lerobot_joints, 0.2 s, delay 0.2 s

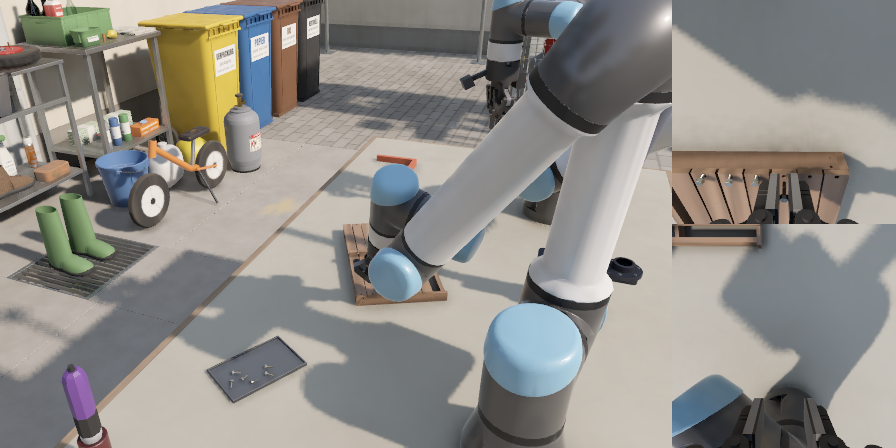R joints -18 -56 131 75 90 -45, 220 -331 1023, -1 0 -100, 45 -89 0, 30. L joints 13 -4 150 159 73 -49, 346 144 821, 15 -34 -93, 90 44 -2, 6. Camera 72 1046 1454, 34 -82 -47, -93 -38 -2
{"right_j1.pos": -18.0, "right_j2.pos": -56.3, "right_j3.pos": 130.9, "right_j4.pos": 74.6, "right_j5.pos": 90.0, "right_j6.pos": -44.5, "right_grip.pos": 35, "left_j1.pos": 12.8, "left_j2.pos": -3.9, "left_j3.pos": 149.9, "left_j4.pos": 159.3, "left_j5.pos": 72.7, "left_j6.pos": -49.2, "left_grip.pos": 7}

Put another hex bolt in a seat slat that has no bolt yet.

{"right_j1.pos": -18.0, "right_j2.pos": -56.2, "right_j3.pos": 130.9, "right_j4.pos": 74.6, "right_j5.pos": 90.0, "right_j6.pos": -44.5, "right_grip.pos": 35, "left_j1.pos": 12.7, "left_j2.pos": -3.2, "left_j3.pos": 150.2, "left_j4.pos": 160.3, "left_j5.pos": 72.7, "left_j6.pos": -49.2, "left_grip.pos": 6}
